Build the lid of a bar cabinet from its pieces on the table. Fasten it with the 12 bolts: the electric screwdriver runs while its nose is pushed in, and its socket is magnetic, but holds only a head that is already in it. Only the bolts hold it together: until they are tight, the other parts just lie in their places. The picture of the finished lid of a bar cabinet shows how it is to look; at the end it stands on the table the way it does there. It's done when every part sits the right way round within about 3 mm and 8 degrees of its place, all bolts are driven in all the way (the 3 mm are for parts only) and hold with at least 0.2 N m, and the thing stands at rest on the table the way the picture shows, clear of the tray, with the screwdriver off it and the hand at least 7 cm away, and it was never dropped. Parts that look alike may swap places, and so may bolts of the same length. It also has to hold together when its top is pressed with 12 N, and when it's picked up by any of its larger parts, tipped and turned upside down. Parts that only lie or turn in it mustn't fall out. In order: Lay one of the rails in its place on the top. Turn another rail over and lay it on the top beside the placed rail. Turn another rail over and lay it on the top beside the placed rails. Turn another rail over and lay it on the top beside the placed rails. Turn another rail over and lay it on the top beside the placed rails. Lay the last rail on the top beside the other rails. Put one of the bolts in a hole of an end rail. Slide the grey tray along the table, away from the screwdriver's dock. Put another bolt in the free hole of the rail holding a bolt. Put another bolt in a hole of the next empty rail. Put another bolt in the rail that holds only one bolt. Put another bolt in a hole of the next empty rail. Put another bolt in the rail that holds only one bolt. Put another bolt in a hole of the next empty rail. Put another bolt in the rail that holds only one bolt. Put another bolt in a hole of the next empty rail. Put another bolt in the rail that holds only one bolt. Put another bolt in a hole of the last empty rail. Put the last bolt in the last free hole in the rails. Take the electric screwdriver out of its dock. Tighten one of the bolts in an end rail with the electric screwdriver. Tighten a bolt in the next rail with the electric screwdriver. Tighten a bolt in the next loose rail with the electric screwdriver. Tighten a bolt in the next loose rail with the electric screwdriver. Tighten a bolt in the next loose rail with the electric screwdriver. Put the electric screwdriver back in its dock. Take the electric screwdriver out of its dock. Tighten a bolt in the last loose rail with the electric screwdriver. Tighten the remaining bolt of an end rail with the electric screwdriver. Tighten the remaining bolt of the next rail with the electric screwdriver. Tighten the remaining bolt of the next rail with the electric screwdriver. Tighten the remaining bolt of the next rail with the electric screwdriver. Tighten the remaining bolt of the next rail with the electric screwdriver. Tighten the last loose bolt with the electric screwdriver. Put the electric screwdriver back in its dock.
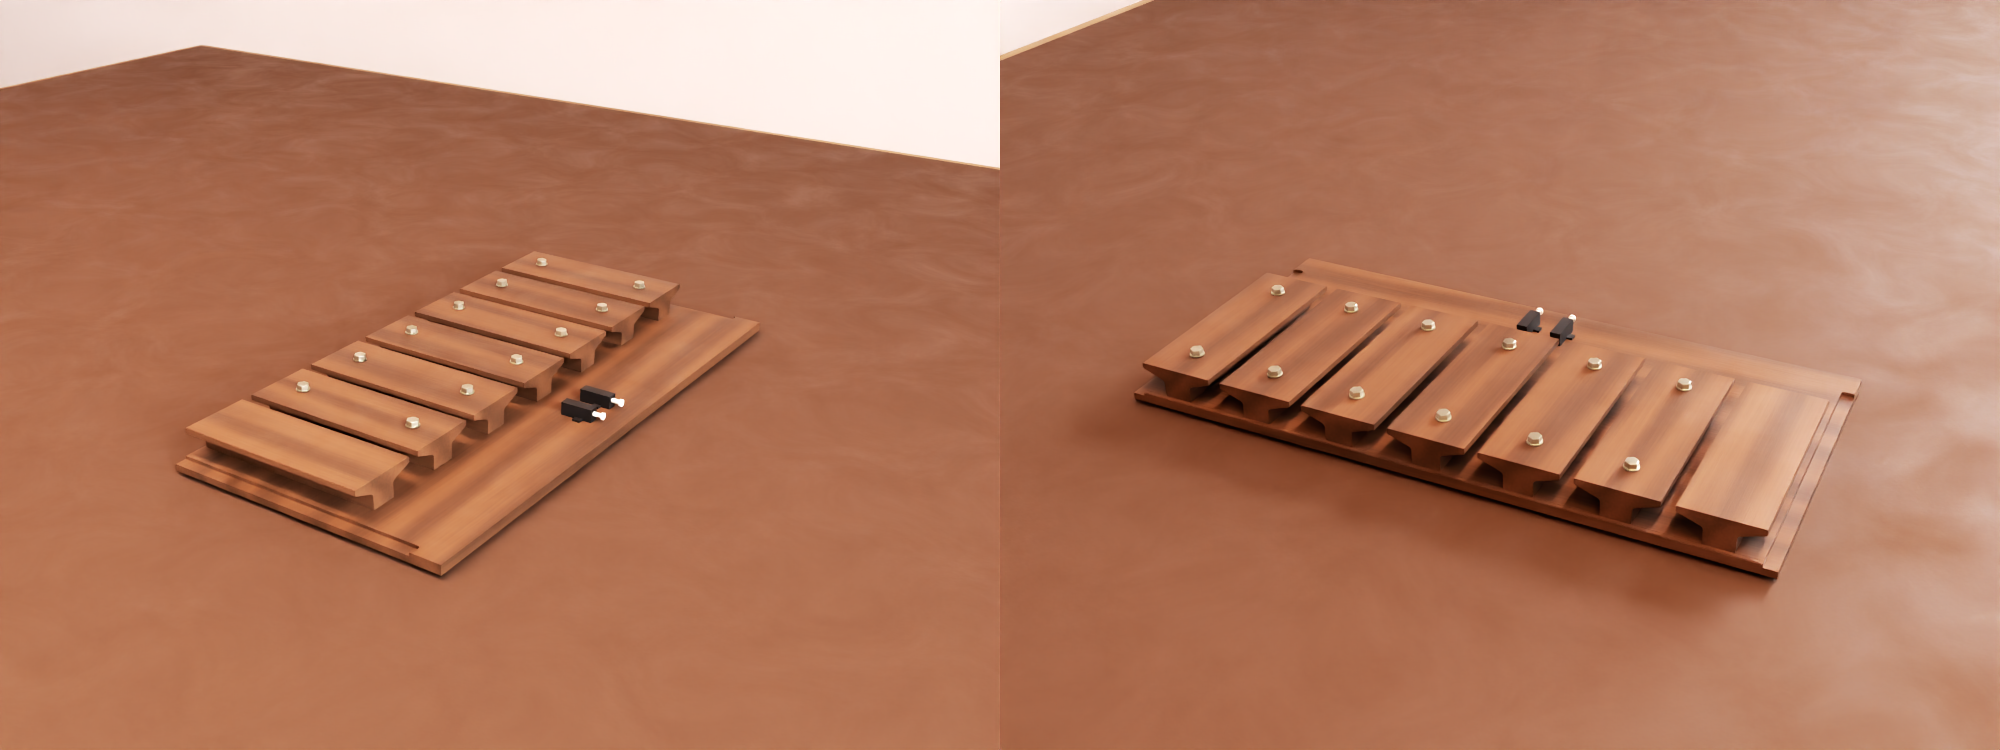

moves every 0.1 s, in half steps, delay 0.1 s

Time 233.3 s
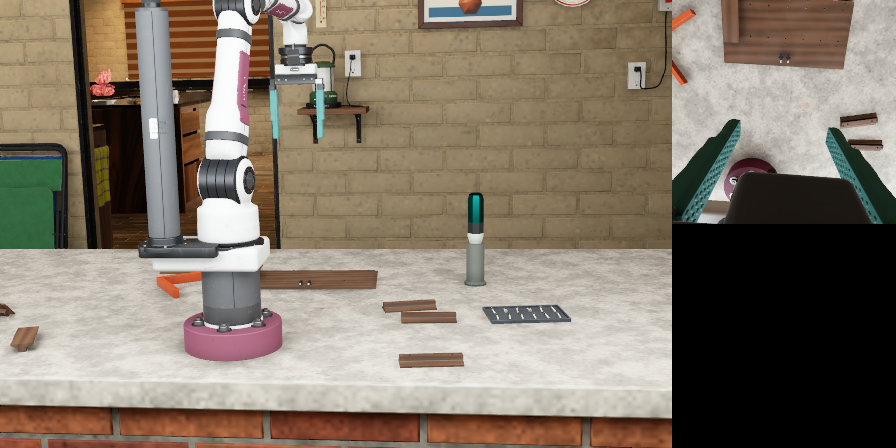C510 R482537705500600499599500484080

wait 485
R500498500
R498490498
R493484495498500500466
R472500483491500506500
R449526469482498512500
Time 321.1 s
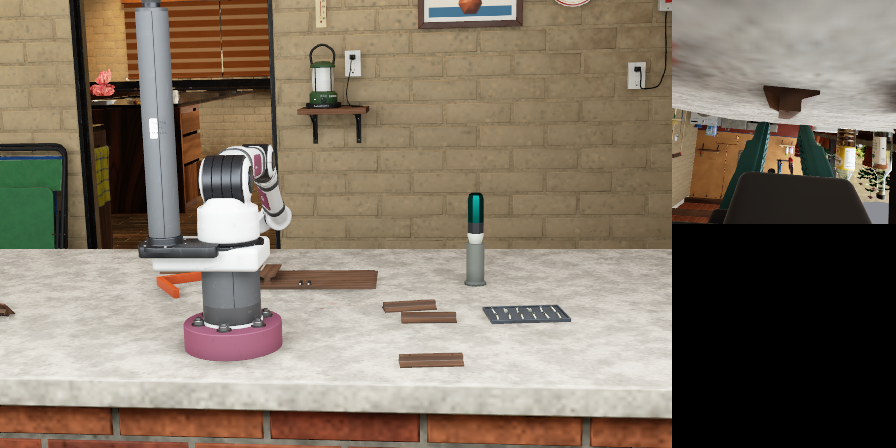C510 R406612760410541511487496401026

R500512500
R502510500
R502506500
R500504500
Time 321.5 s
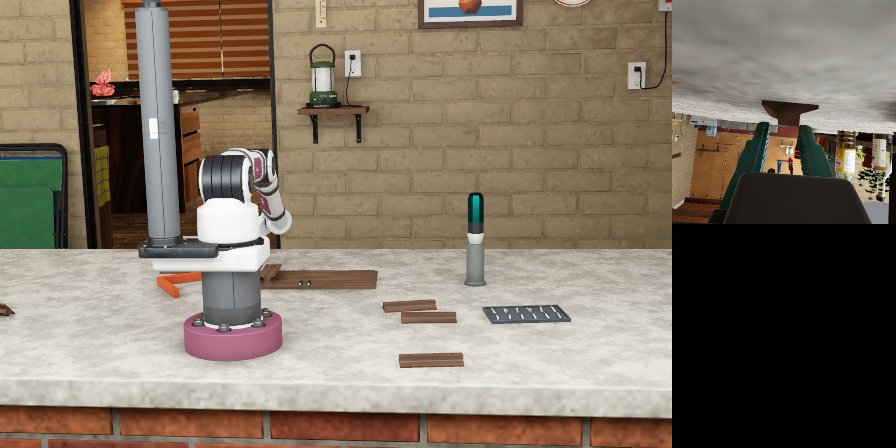C510 R407614760410541511486496401026

hold
hold
R500500500500500500483
hold
hold
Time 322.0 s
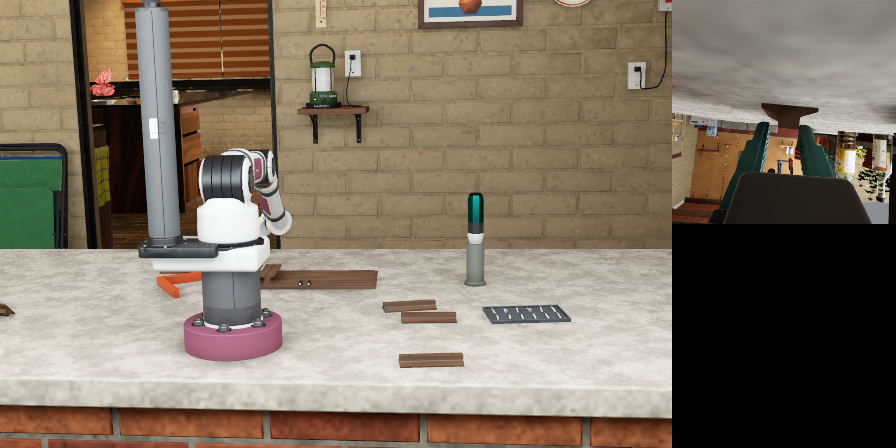C510 R407615760410541511486496401025

hold
hold
hold
R500500500500500498495
R500500500500500498504
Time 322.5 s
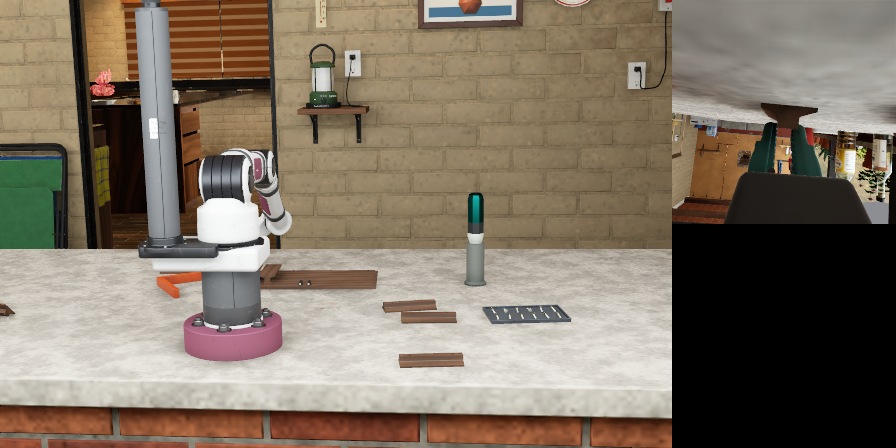C510 R407614760410542511486496401012

R500500500500500500500
hold
hold
hold
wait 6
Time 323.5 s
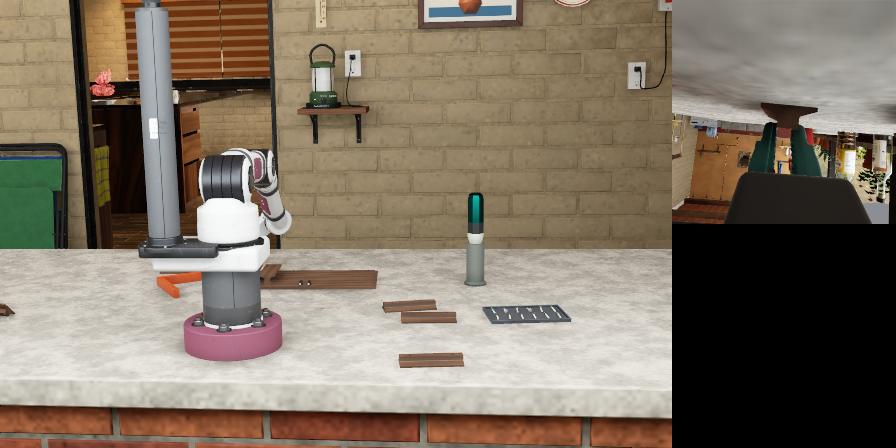C510 R407614760410542511486496401012

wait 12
R500496500
R500484500
R500470498502500498500
R496462491503496493500
R491460483504492487500
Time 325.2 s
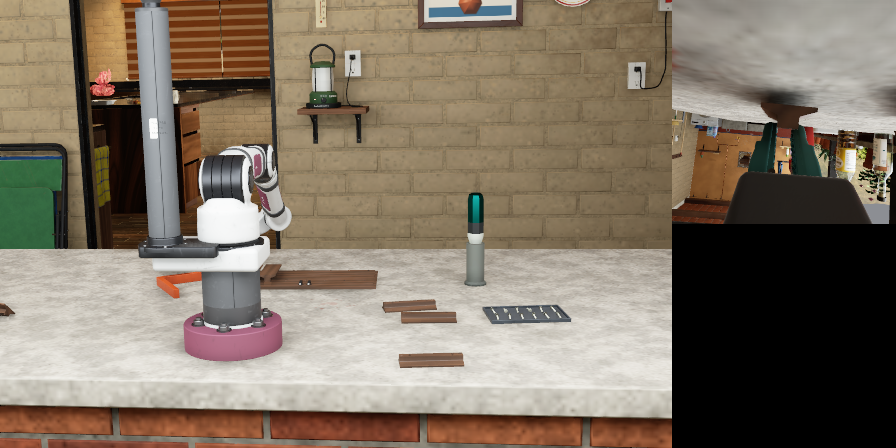C510 R406610760410543511486497401012

R482462473506488476500
R476468462508486470500
R471474457510484466500
R469480457510484466500
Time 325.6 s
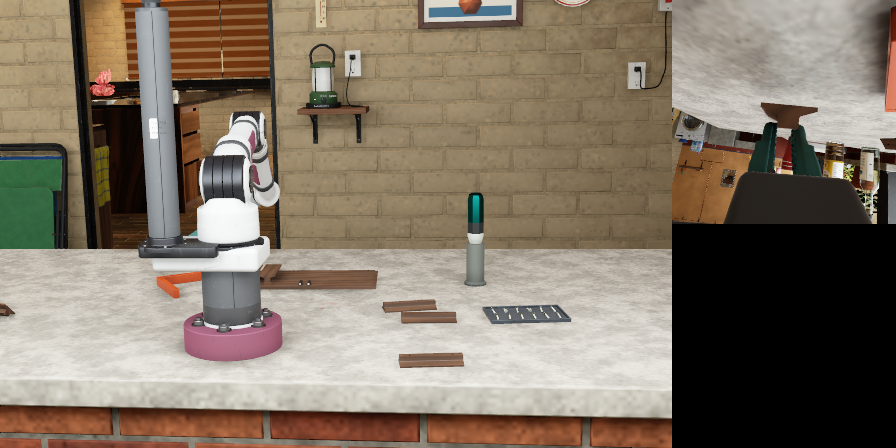C510 R403604755417555508492503400012

R469484457511484465500
R469488457511484465500
R471490457510484466500
R473492458510484466500
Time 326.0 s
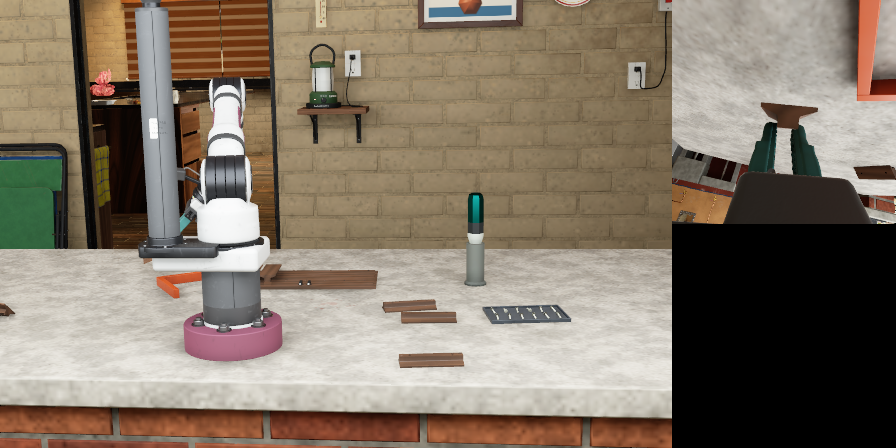C510 R396600745435576505507512401012

R473494458510484466500
R473496458510484466500
R473498458511484465500
R471498459511484465500
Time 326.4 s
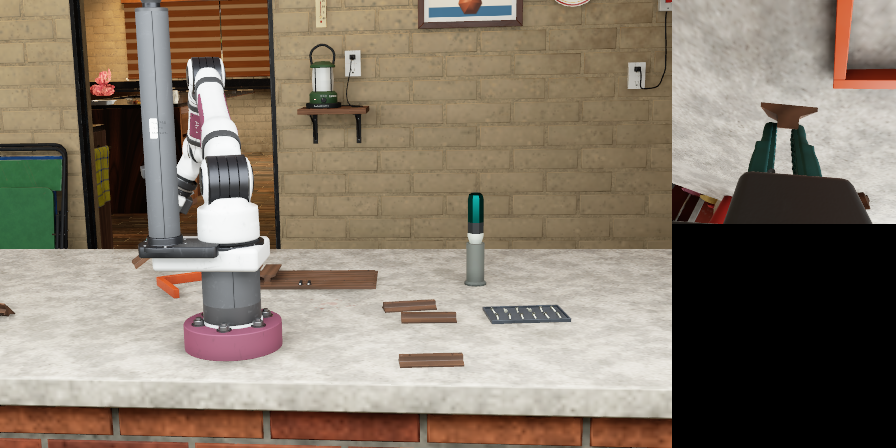C510 R391599736455589505522516404012

R471498459510486466500
R473498456510486467500
R473500458510486467500
R473502458510486466500
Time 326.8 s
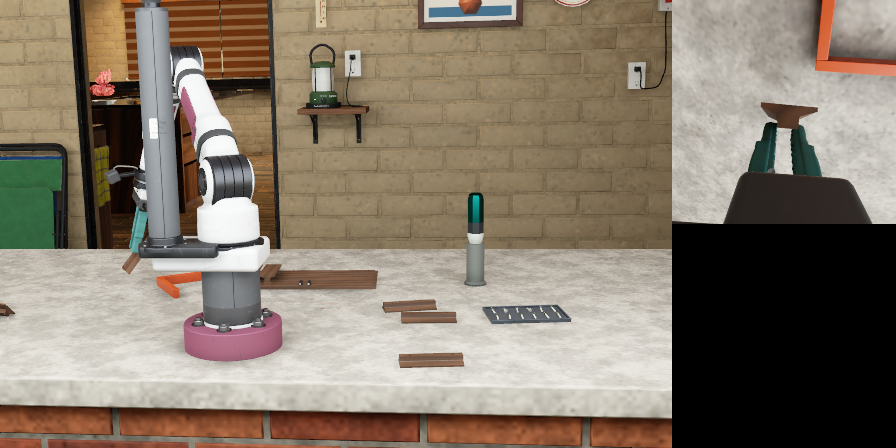C510 R385599728478597509536517408012

R473504458510486466500
R473504456510484467500
R473504458510484467500
R473506458511486465500
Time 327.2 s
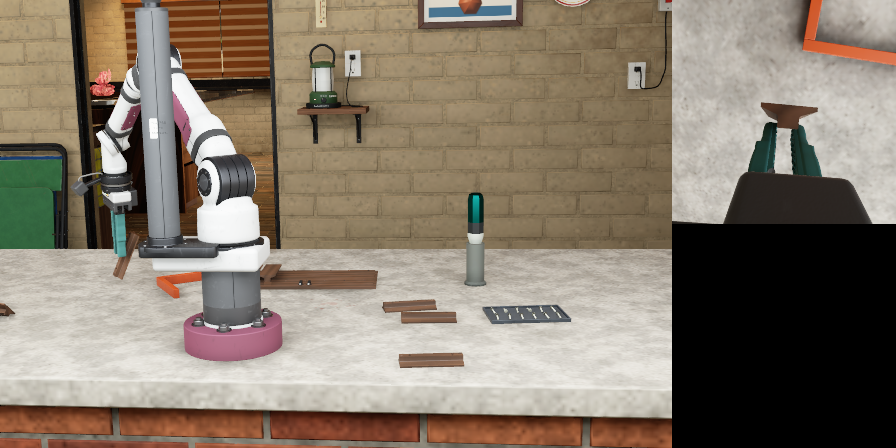C510 R380600719501599515550512414012

R473510458511486465500
R474512460510486467500
R477514464509488472500
R482514469508490478500
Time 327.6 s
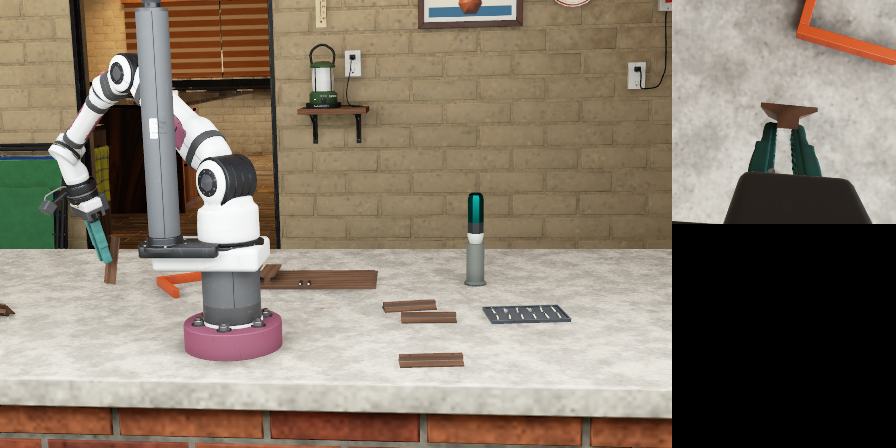C510 R374602711523594524560505420012

R488516480504494487500
R494518491501496494500
R497518496
R500514498
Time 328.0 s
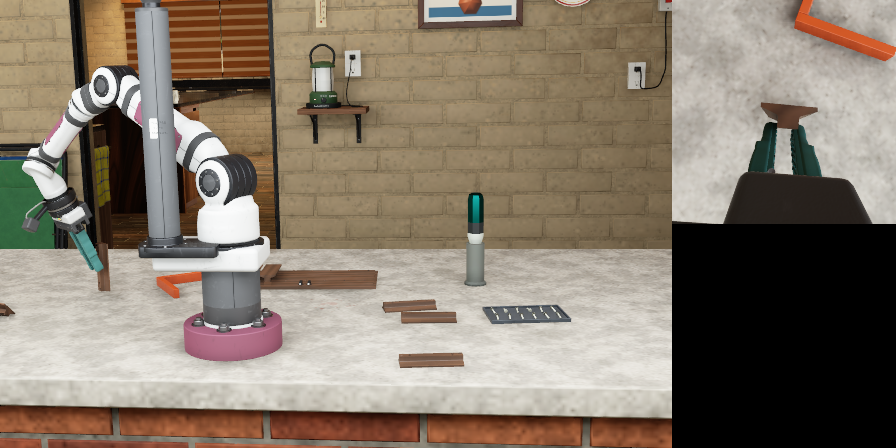C510 R372605707531591528564502423012

R500512500500500500500
R502510500
R500506500
R500502500
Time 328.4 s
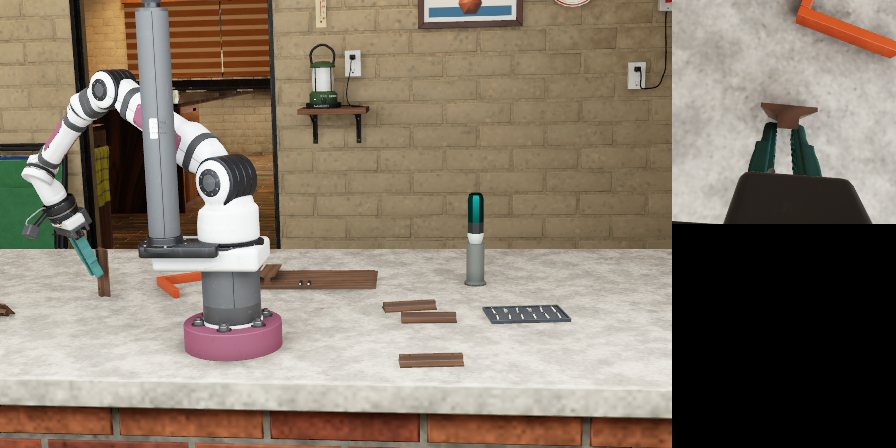C510 R372607707531591528564502423012

hold
R500502500500500500500
hold
hold
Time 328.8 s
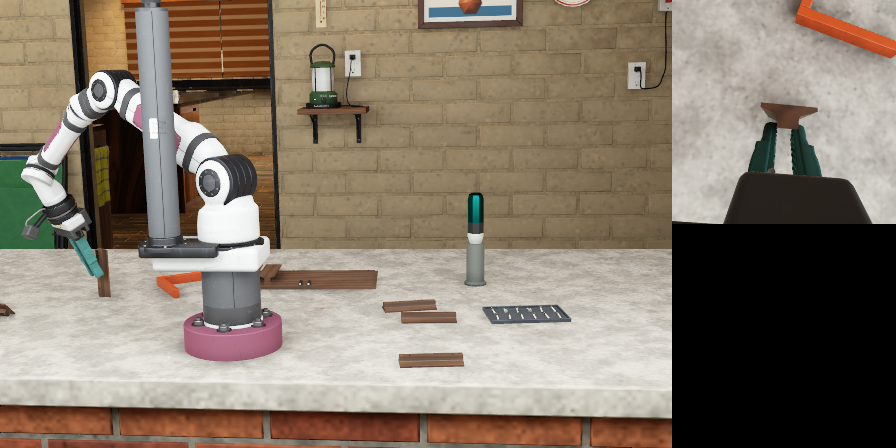C510 R372607707531591528564502423012

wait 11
R500502500500500500539
hold
hold
hold
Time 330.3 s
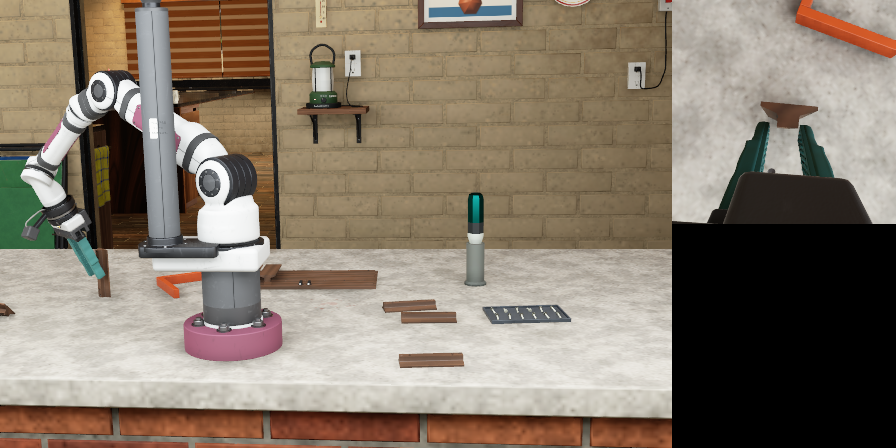C510 R372608707531591528564502423041

hold
hold
hold
R500500502498500502500
R502498502495500505500
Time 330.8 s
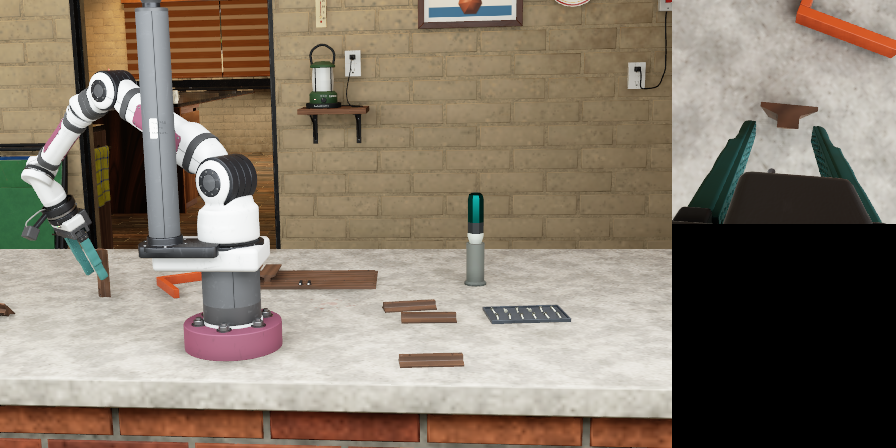C510 R372608707531591528564502423051

R502498502493500507500
R500498502492500510500
R500498502487500515500
R503496504480500520500
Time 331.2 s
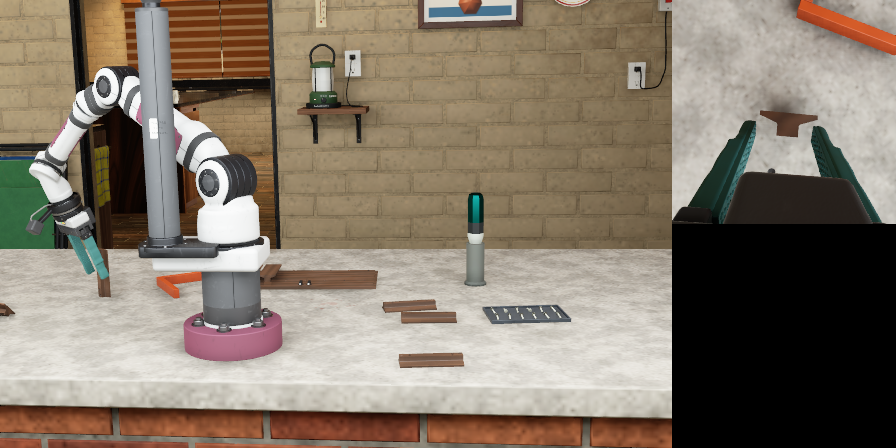C510 R372607708524595521564501423051

R503494504476500525500
R503496504475500527500
R503496504473500528500
R505496503473500528500
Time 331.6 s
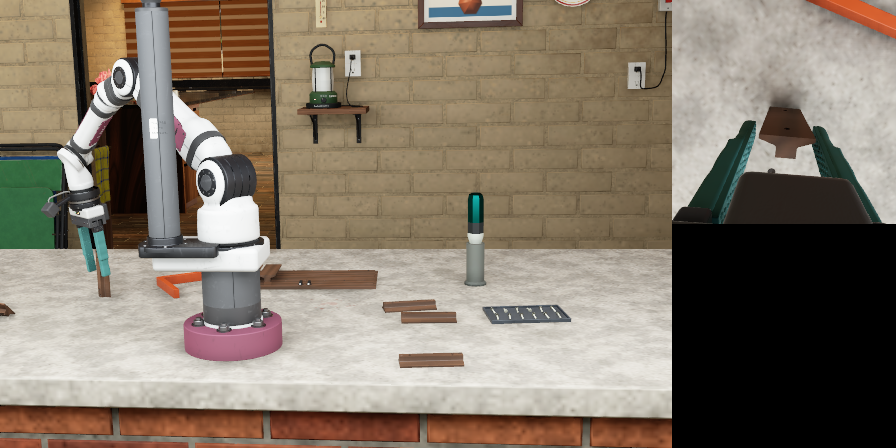C510 R373606708505600503564500423051

R505496503475500527500
R505498503475500529500
R503498504475500529500
R503498504473500528500
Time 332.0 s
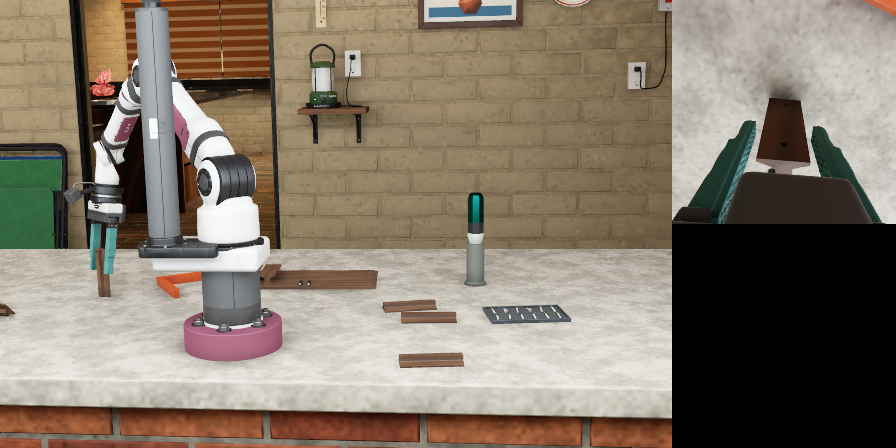C510 R374605709483597485564499423051

R503500504473500528500
R505502503475500529500
R505504503475500529500
R505502503473500528500
